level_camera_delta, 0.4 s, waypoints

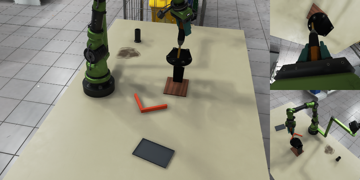R 216 535 1126, 28 93 22, -50 -5 87, 35. Camera 898, 0 61 79, 100 1 0

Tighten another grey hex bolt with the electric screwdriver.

R537502485506500505467
